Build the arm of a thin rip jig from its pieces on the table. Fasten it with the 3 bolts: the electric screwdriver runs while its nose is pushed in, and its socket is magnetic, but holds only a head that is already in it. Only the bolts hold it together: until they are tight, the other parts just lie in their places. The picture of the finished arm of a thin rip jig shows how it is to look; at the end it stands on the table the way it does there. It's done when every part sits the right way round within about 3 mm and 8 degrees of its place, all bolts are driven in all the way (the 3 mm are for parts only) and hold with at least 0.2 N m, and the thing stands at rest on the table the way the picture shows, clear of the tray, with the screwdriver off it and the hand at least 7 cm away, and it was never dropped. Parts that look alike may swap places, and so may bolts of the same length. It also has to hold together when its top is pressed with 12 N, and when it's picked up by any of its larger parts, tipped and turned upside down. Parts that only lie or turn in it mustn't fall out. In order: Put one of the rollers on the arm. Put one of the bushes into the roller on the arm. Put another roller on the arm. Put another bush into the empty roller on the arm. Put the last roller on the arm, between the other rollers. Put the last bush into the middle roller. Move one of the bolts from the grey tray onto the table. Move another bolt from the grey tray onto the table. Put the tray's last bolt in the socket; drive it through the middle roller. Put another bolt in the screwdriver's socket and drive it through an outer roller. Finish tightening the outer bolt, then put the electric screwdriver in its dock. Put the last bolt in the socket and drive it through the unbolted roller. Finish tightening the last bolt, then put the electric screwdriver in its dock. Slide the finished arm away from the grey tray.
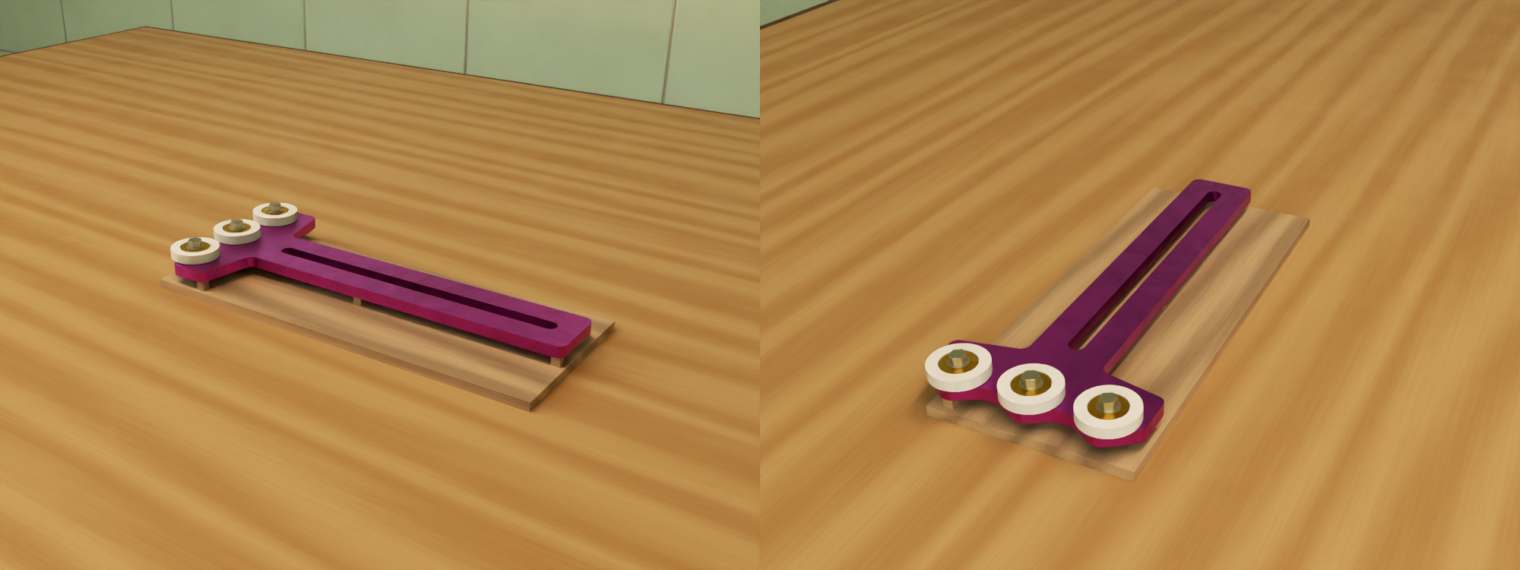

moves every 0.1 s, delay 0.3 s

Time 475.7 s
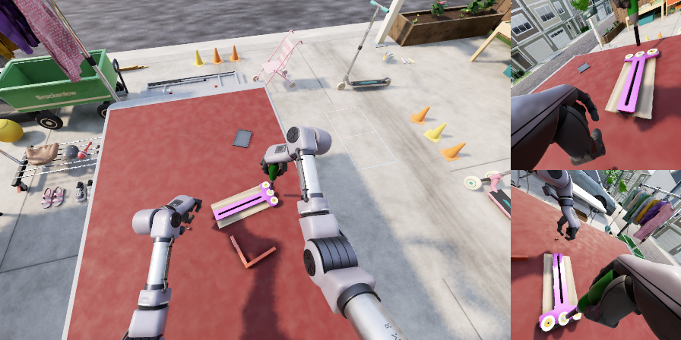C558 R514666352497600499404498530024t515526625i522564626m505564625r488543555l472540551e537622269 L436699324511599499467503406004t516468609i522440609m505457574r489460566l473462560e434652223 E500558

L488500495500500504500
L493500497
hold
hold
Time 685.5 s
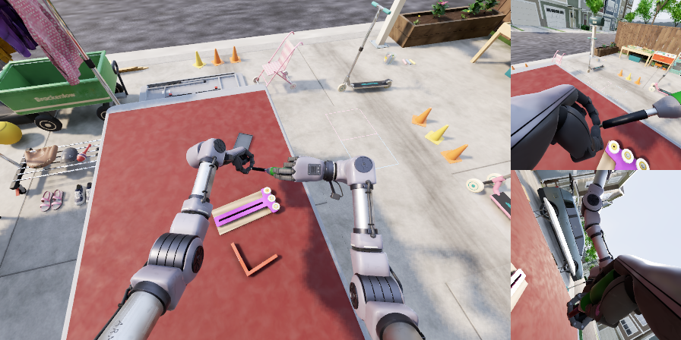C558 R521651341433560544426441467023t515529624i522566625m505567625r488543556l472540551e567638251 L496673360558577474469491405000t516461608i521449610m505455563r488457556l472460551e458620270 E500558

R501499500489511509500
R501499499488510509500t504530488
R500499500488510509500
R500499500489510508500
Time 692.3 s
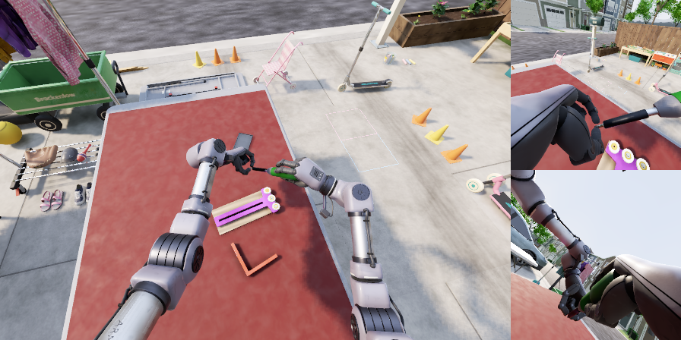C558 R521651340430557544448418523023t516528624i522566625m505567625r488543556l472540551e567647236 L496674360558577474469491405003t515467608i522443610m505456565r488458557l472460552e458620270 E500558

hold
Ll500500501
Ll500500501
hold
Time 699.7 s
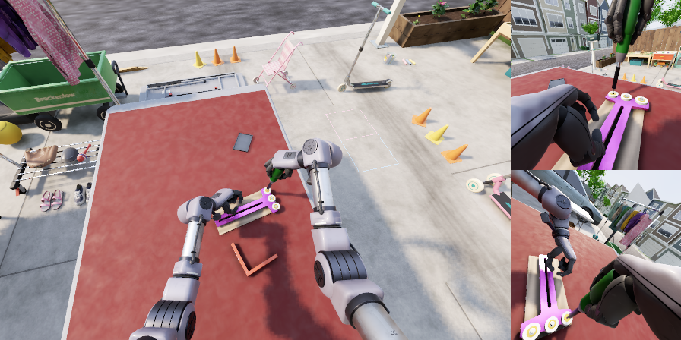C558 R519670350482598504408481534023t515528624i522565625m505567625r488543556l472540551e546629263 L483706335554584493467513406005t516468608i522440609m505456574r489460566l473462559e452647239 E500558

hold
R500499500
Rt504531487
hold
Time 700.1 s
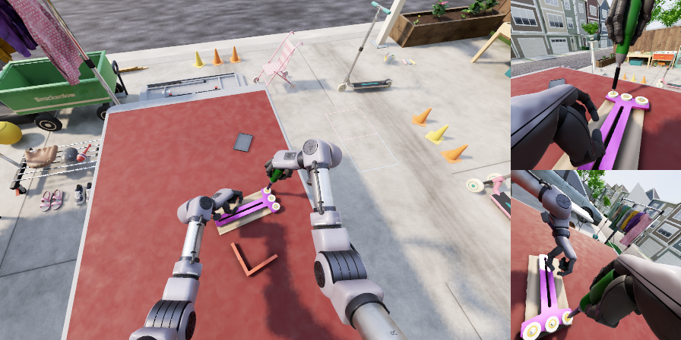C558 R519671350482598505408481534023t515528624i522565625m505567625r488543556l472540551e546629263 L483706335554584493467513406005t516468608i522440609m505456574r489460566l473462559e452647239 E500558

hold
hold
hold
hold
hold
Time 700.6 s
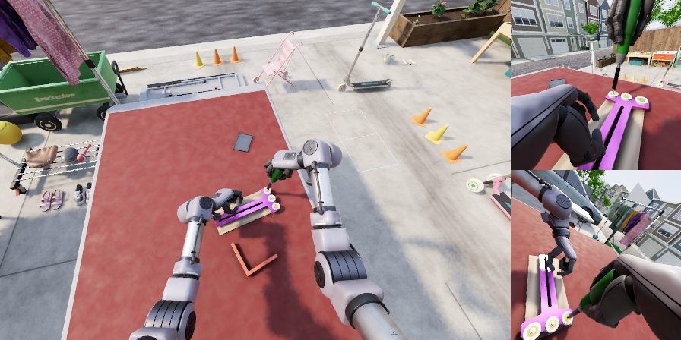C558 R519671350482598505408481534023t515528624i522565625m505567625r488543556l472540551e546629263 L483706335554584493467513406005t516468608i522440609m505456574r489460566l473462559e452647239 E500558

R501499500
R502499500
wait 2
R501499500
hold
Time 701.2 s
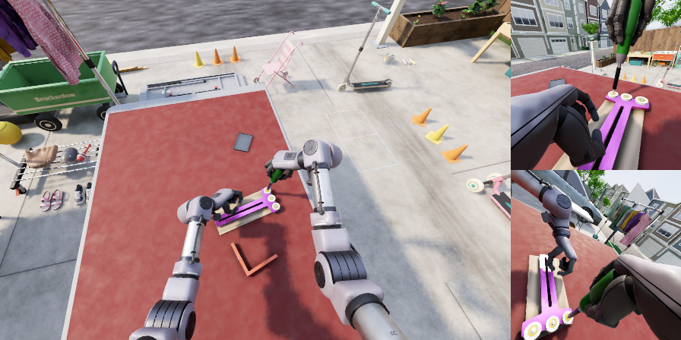C558 R520671350482598504408481534023t515528624i522565625m505567625r488543556l472540551e547630263 L483706335554584493467513406005t516468608i522440609m505456574r489460566l473462559e452647239 E500558

hold
hold
R499499501
hold
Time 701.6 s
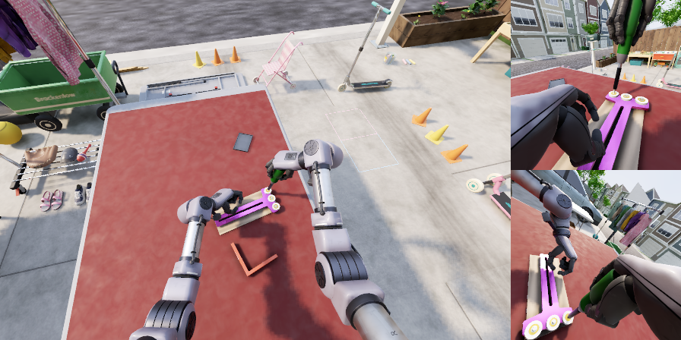C558 R520671350482598504408481534023t515528624i522565625m505567625r488543556l472540551e547630263 L483706335554584493467513406005t516468608i522440609m505456574r489460566l473462559e452647239 E500558

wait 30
R501500500501500501500
R501500499501500502500
R501501499
R500501500
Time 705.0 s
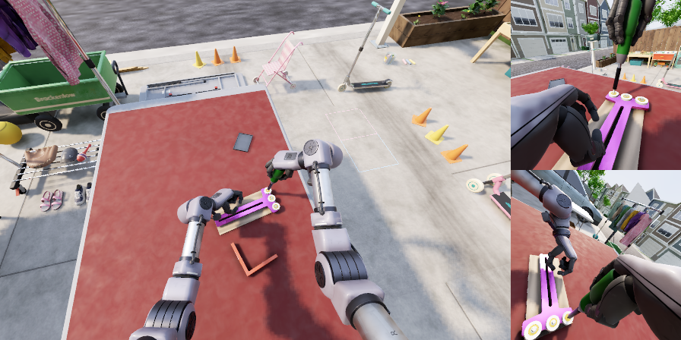C558 R520671350482598504408481534023t515528624i522565625m505567625r488543556l472540551e547630263 L483706335554584493467513406005t516468608i522440609m505456574r489460566l473462559e452647239 E500558

R500501501
R500501500
R500501500
R500502500
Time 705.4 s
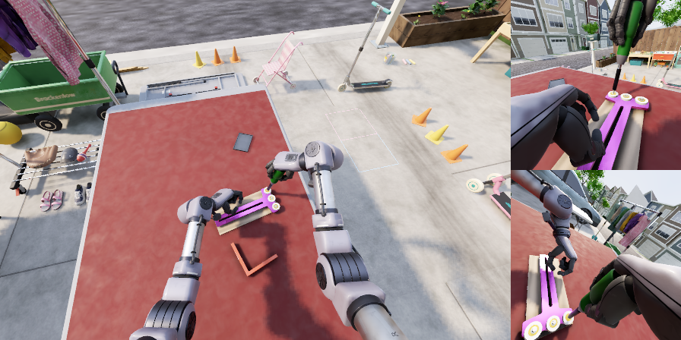C558 R520672349480598505408479534023t515528624i522565625m505567625r488543556l472540551e547630262 L483706335554584493467513406005t516468608i522440609m505456574r489460566l473462559e452647239 E500558

R500501501
R500500501
R500500500
R500501500
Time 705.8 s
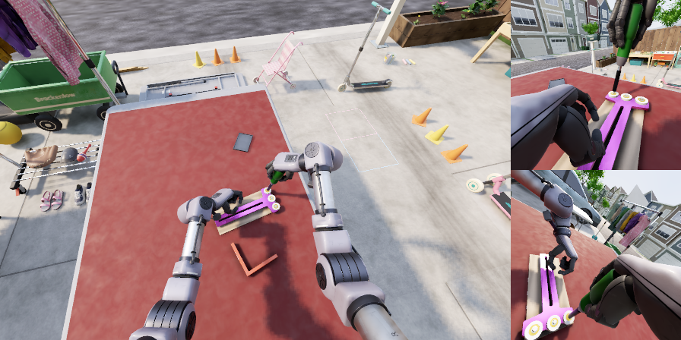C558 R520673349480598505408479533023t515528624i522565625m505567625r488543556l472540551e547630262 L483706335554584493467513406005t516468608i522440609m505456574r489460566l473462559e452647239 E500558

hold
R500499500
hold
R500499500
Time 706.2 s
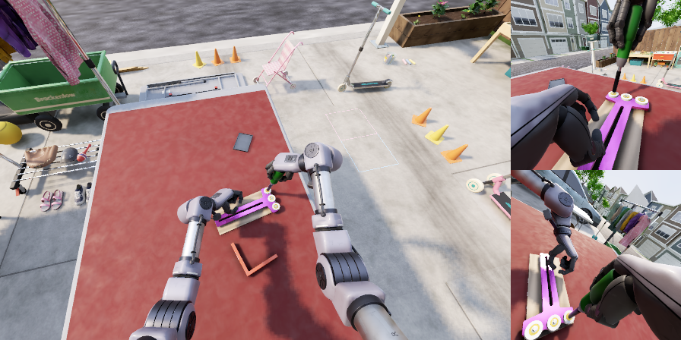C558 R520674349480598505408479533023t515528624i522565625m505567625r488543556l472540551e547630262 L483706335554584493467513406005t516468608i522440609m505456574r489460566l473462559e452647239 E500558

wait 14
Rt505531487
hold
hold
hold
Rt503531488
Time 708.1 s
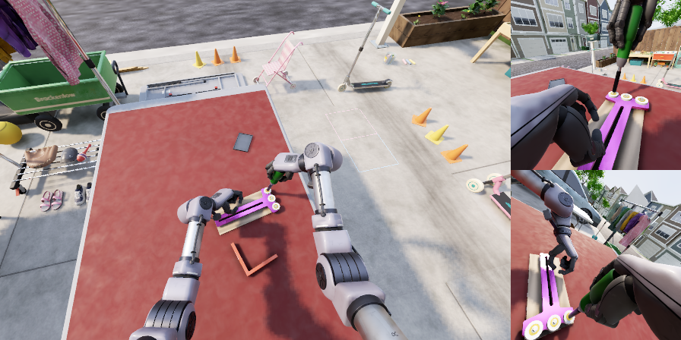C558 R520674349480598505408479533023t516528624i522565625m505567625r488543556l472540551e547630262 L483706335554584493467513406005t516468608i522440609m505456574r489460566l473462559e452647239 E500558

hold
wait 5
Rt502531488
hold
R501499500500500501500
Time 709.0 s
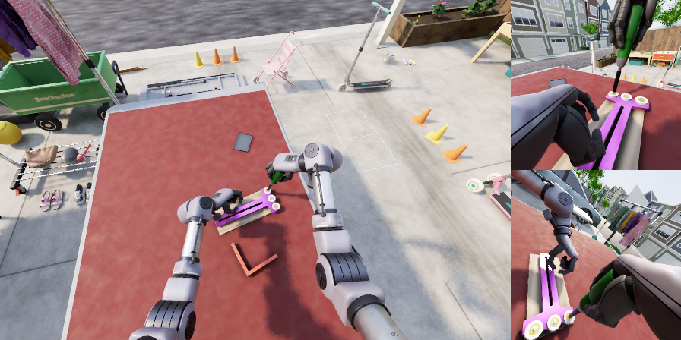C558 R520674349480598505408479533023t516528624i522565625m505567625r488543556l472540551e547630262 L483706335554584493467513406005t516468608i522440609m505456574r489460566l473462559e452647239 E500558

Ri499484495
R501499500
R501499500
hold
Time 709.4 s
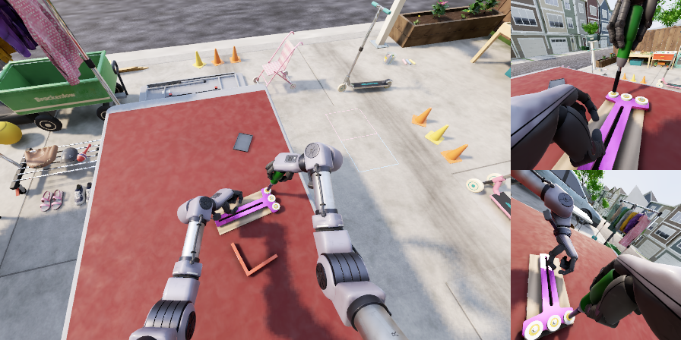C558 R520674349479598505408479534023t515528624i522565625m505567625r488543556l472540551e548630262 L483706335554584493467513406005t516468608i522440609m505456574r489460566l473462559e452647239 E500558

R501500500
R500500501500500499500
R498500502499500498500
R496499502499500498500
R495499502499500497500
R495500502498500497500
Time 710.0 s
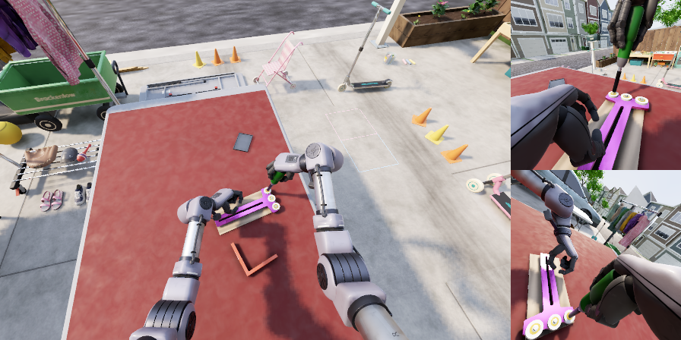C558 R521674349480598505408479533023t515528624i522565625m505567625r488543556l472540551e548631262 L483706335554584493467513406005t516468608i522440609m505456574r489460566l473462559e452647239 E500558

R496500503498500497500t504531487
R496500502499499497500
R495501502499500497500
R495501502498500497500t504531488
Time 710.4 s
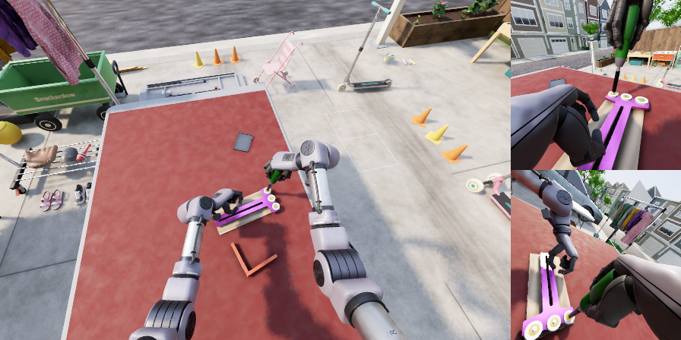C558 R519673350483599503407483534023t515528624i522565625m505567625r488543556l472540551e545628264 L483706335554584493467513406005t516468608i522440609m505456574r489460566l473462559e452647239 E500558

R496501502498500497500
R496500502499500497500
R496501502499500497500
R496501502498500497500
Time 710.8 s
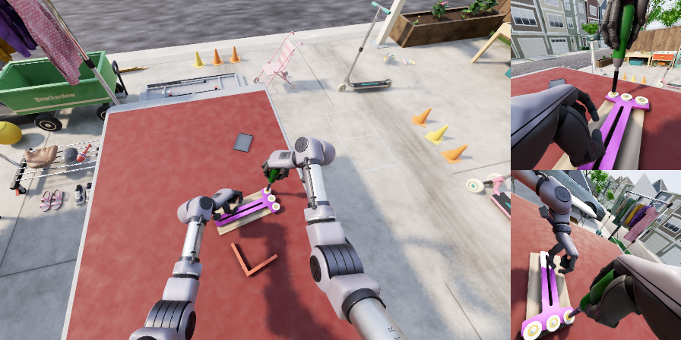C558 R517673351487599501407488534023t515528624i522565625m505567625r488543556l472540551e543626266 L483706335554584493467513406005t516468608i522440609m505456574r489460566l473462559e452647239 E500558

R496501502498500497500
R496501502499500497500
R496500502499500497500
R497501502499500498500
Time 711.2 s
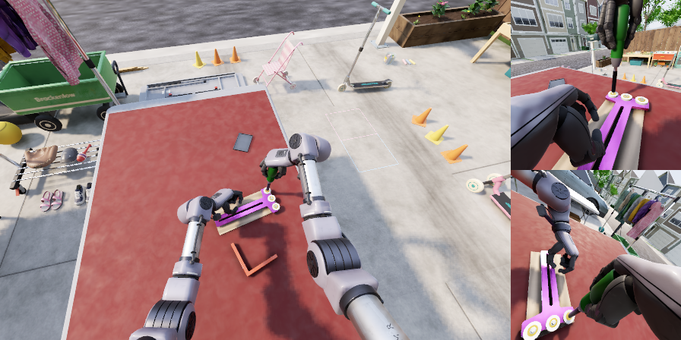C558 R515673352492600498406493534023t515528624i522565625m505567625r488543556l472540551e541622268 L483706335554584493467513406005t516468608i522440609m505456574r489460566l473462559e452647239 E500558

R498501501499500499500
R499501500
hold
hold
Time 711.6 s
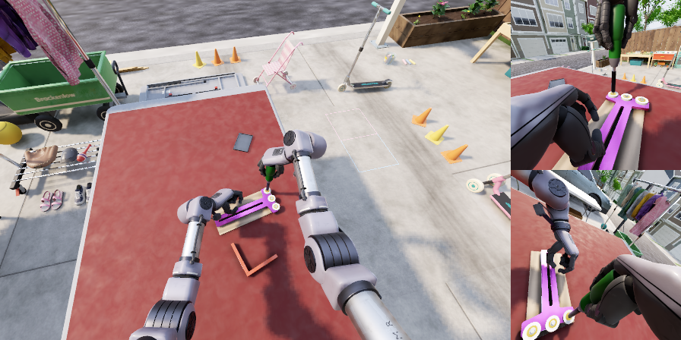C558 R514673353495600496406497534023t515528624i522565625m505567625r488543556l472540551e539620270 L483706335554584493467513406005t516468608i522440609m505456574r489460566l473462559e452647239 E500558

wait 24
R500500499
hold
R500499500
R500497500
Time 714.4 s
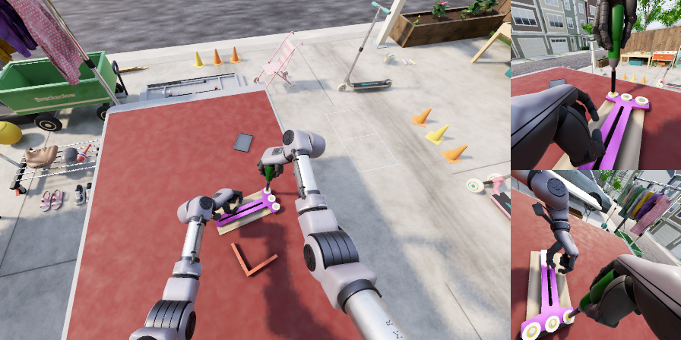C558 R514673353496600496406497534023t515528624i522565625m505567625r488543556l472540551e539619270 L483706335554584493467513406005t516468608i522440609m505456574r489460566l473462559e452647239 E500558

R500496500
hold
R501497500501500500500
R502497500501500501500i499483494
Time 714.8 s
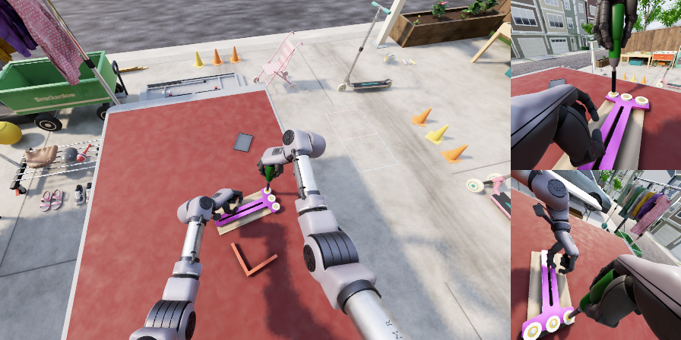C558 R514672353496600496406498534023t515528624i522565625m505567625r488543556l472540551e539619270 L483706335554584493467513406005t516468608i522440609m505456574r489460566l473462559e452647239 E500558

R502498499501500502500i499483494
R503499499i499483494
R503499499501500501500
R503499499501500502500
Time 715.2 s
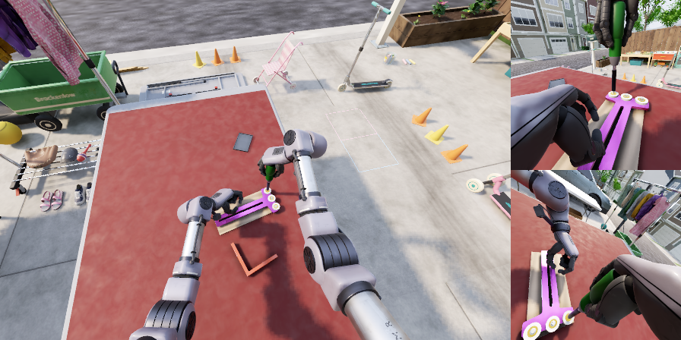C558 R514672353495600497406496534023t515528624i522565625m505567625r488543556l472540551e539620269 L483706335554584493467513406005t516468608i522440609m505456574r489460566l473462559e452647239 E500558

R503499499501500502500
R503499499501500502500
R502499499
R502500499501500501500
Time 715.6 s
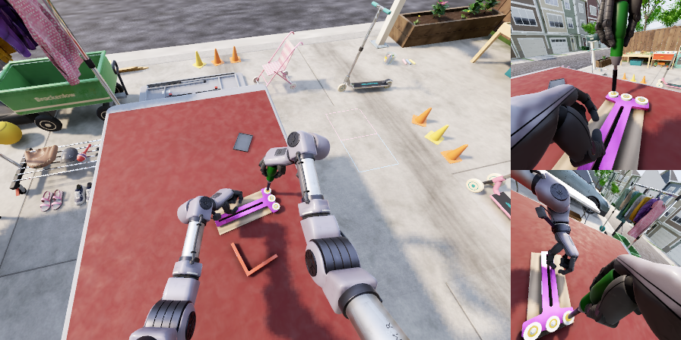C558 R515672352492600498406494534023t515528624i522565625m505567625r488543556l472540551e541622268 L483706335554584493467513406005t516468608i522440609m505456574r489460566l473462559e452647239 E500558

R502499499501500502500
R503499499501500502500
hold
R502499499501500501500
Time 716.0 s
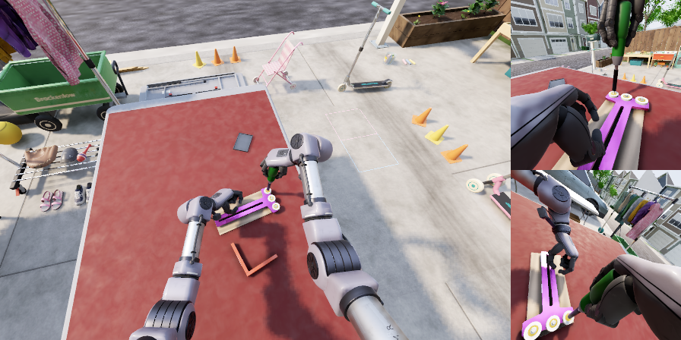C558 R516672352490600500406491534023t515528624i522565625m505567625r488543556l472540551e542624267 L483706335554584493467513406005t516468608i522440609m505456574r489460566l473462559e452647239 E500558

R503499499501500502500
R504500499501500502500
R503500499501500502500
R502499499
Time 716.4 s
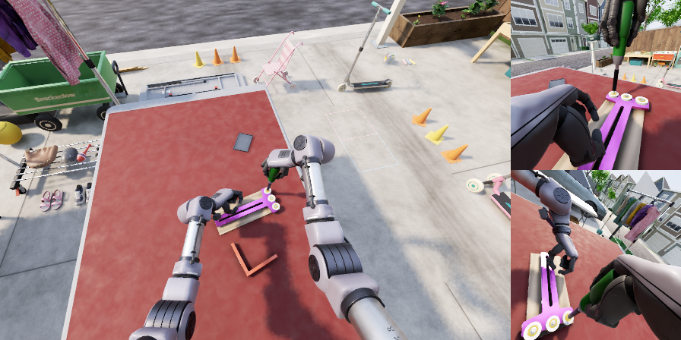C558 R517672351488599501407488534023t515528624i522565625m505567625r488543556l472540551e543626266 L483706335554584493467513406005t516468608i522440609m505456574r489460566l473462559e452647239 E500558

R502499499501500501500
R503499499501500502500
R503500499501500502500
R503500499501500502500
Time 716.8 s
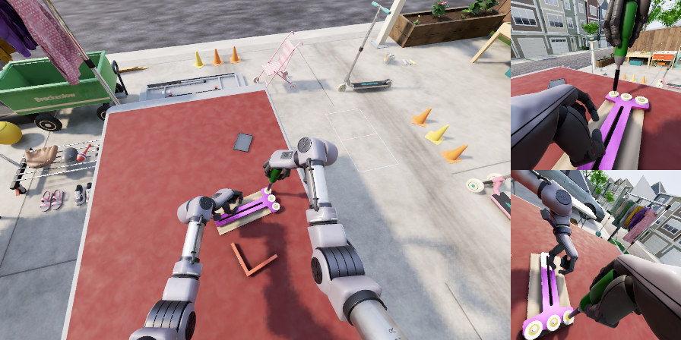C558 R518672350486599502407486534023t515528624i522565625m505567625r488543556l472540551e544627265 L483706335554584493467513406005t516468608i522440609m505456574r489460566l473462559e452647239 E500558

R502499499i499484494
R502499500501500501500
R502501500
R501502500
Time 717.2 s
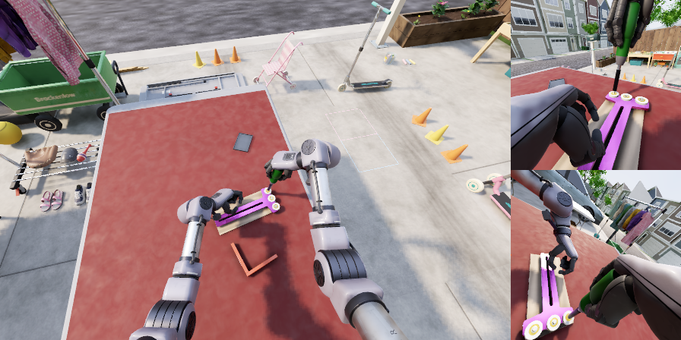C558 R519672350483598504407482533023t515528624i522565625m505567625r488543556l472540551e546629263 L483706335554584493467513406005t516468608i522440609m505456574r489460566l473462559e452647239 E500558

hold
R499501501i499484495
R500501501i499484495
R500501500i499484495
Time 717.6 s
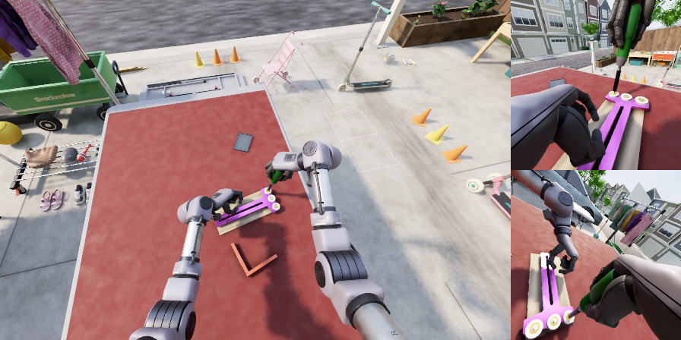C558 R520673350482598504407482533023t515528624i522565625m505567625r488543556l472540551e547629263 L483706335554584493467513406005t516468608i522440609m505456574r489460566l473462559e452647239 E500558

R500501500
R500499500
hold
hold
hold
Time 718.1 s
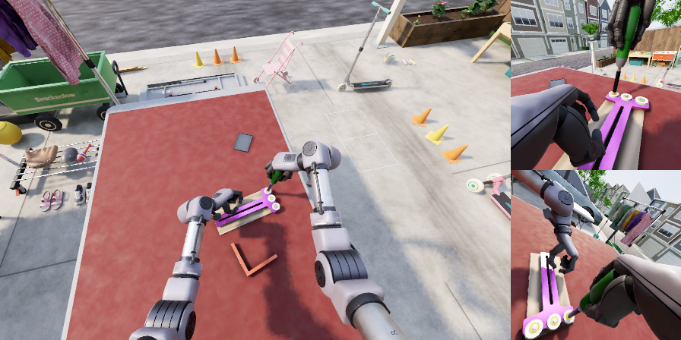C558 R520674350482598504407482533023t515528624i522565625m505567625r488543556l472540551e547629263 L483706335554584493467513406005t516468608i522440609m505456574r489460566l473462559e452647239 E500558

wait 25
R501499500
hold
hold
R499500501499500499500
R498500502
R496499502499500498500
R496500502499500497500
R495500502499500497500
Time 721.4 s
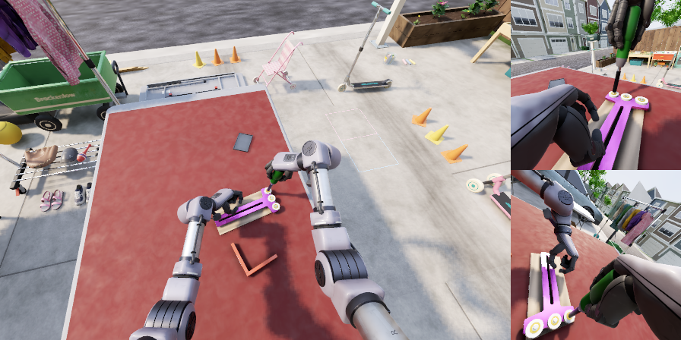C558 R520674350483598503407482533023t515528624i522565625m505567625r488543556l472540551e546629263 L483706335554584493467513406005t516468608i522440609m505456574r489460566l473462559e452647239 E500558

R496500502498500497500
R495500502498500497500
R495500503499500497500
R495500502499500497500
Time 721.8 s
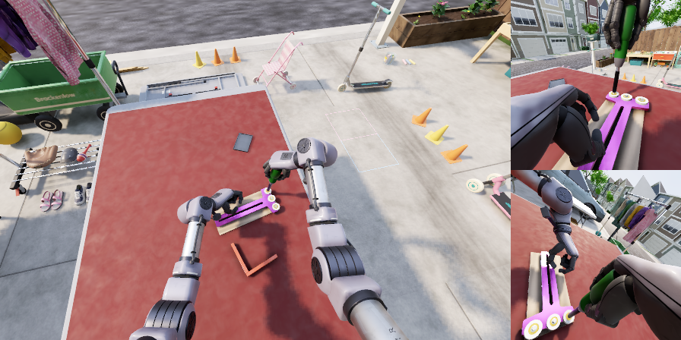C558 R518673351486599502407486534023t515528624i522565625m505567625r488543556l472540551e544627265 L483706335554584493467513406005t516468608i522440609m505456574r489460566l473462559e452647239 E500558

R496501502498500497500
R496500502498500497500
R496500502499500497500
R496501502499500497500
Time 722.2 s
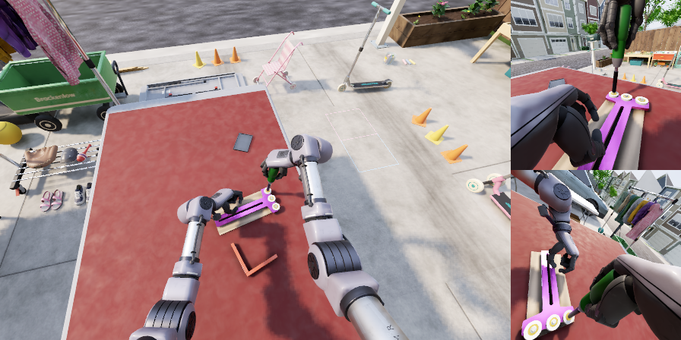C558 R516673352491600499406491534023t515528624i522565625m505567625r488543556l472540551e542624267 L483706335554584493467513406005t516468608i522440609m505456574r489460566l473462559e452647239 E500558

R496501502499500497500
R496500502499500498500
R497501501499500498500t503530488
R499501501
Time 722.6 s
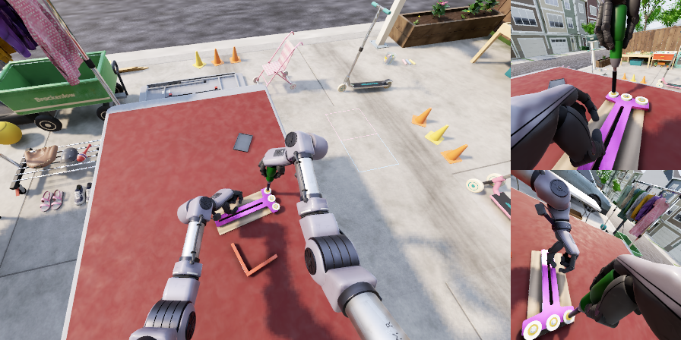C558 R515673353495600497406496534023t515528624i522565625m505567625r488543556l472540551e540621269 L483706335554584493467513406005t516468608i522440609m505456574r489460566l473462559e452647239 E500558

hold
hold
hold
hold
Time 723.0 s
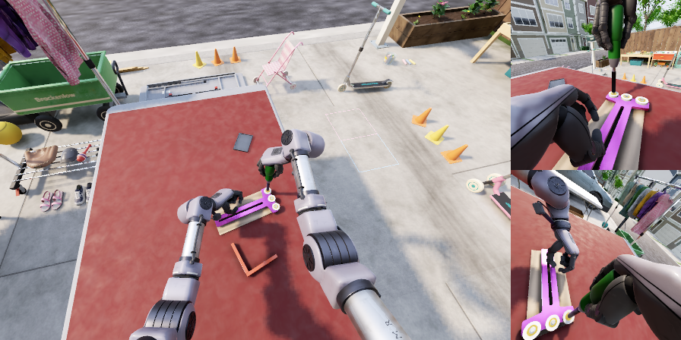C558 R514673353497600496406499534023t515528624i522565625m505567625r488543556l472540551e539619270 L483706335554584493467513406005t516468608i522440609m505456574r489460566l473462559e452647239 E500558

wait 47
R500502499m499485494
R500504499m499485494
Rm499485494
R500504500m499485494
R500504499m499485494
R500504499m499485494
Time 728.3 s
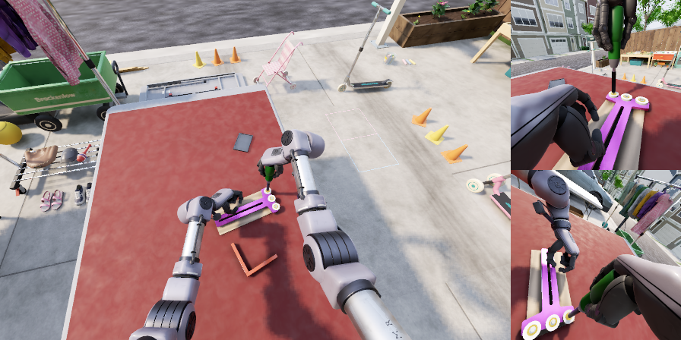C558 R514673353497600496406499534023t515528624i522565625m505567625r488543556l472540551e539619270 L483706335554584493467513406005t516468608i522440609m505456574r489460566l473462559e452647239 E500558

R500505499m499485494
Rm499485494
Rm499485494
R500505498m499485494
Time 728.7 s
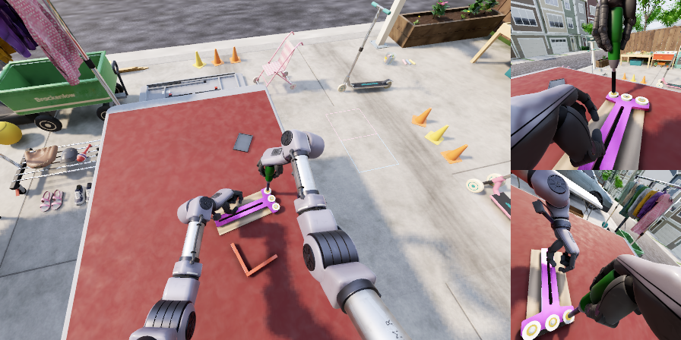C558 R514674354497600496406499534023t515528624i522565625m505567625r488543556l472540551e539619271 L483706335554584493467513406005t516468608i522440609m505456574r489460566l473462559e452647239 E500558

Rm499485494
Rm499485494
Rm499485494
R500505498m499485494
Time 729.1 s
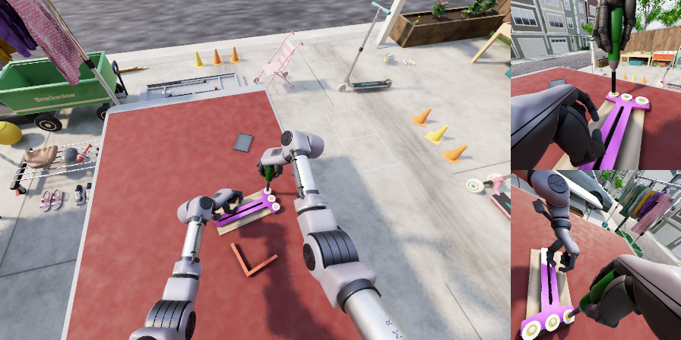C558 R514674353497600496406499534023t515528624i522565625m505567625r488543556l472540551e539618271 L483706335554584493467513406005t516468608i522440609m505456574r489460566l473462559e452647239 E500558

Ri499484494m499485494
R500505499m499485494
Ri499484495m499485494
R501505498i499484495m499485494
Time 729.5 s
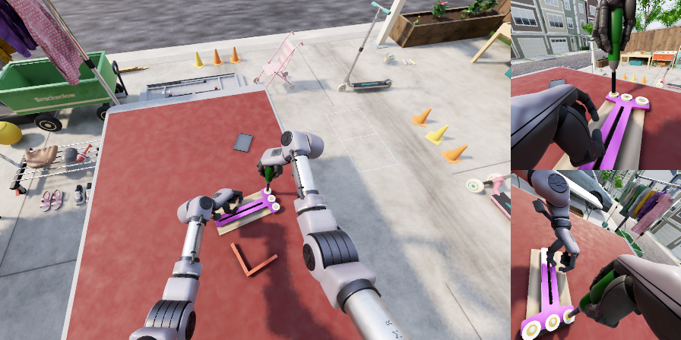C558 R514674353497600496406499534023t515528624i522565625m505567625r488543556l472540551e539619270 L483706335554584493467513406005t516468608i522440609m505456574r489460566l473462559e452647239 E500558

Ri499484495m499485494
R500505498i499484495m499485494
Ri499484495m499485494
R500505498i499484495m499485494
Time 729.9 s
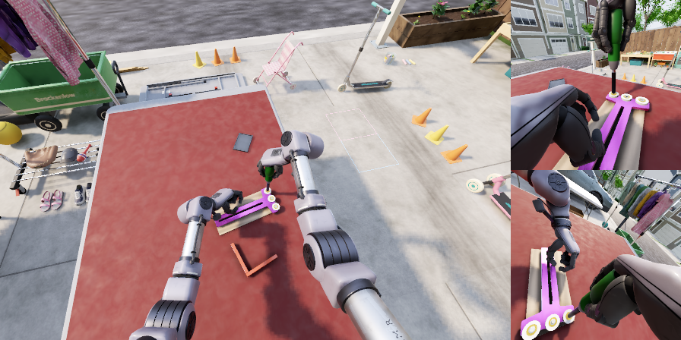C558 R514675353497600496406499534023t515528624i522565625m505567625r488543556l472540551e539618271 L483706335554584493467513406005t516468608i522440609m505456574r489460566l473462559e452647239 E500558

Ri499484495m499485494
R500505498i499484495m499485494
Ri499484495m499485494
R500506498i499484495m499485494
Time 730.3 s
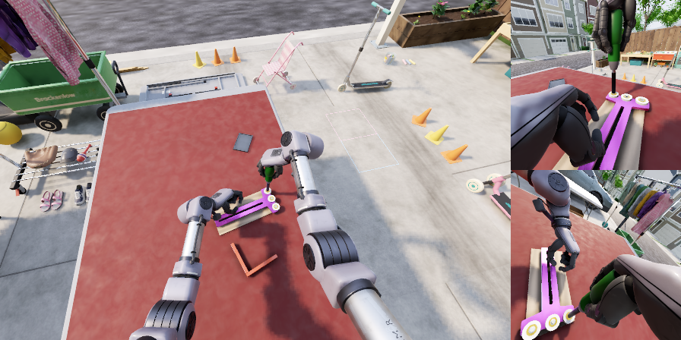C558 R514675353497600496406499534023t515528624i522565625m505567625r488543556l472540551e539618271 L483706335554584493467513406005t516468608i522440609m505456574r489460566l473462559e452647239 E500558

Ri499484495m499485494
Ri499484495m499485494
Ri499484495m499485494
Ri499484495m499485494
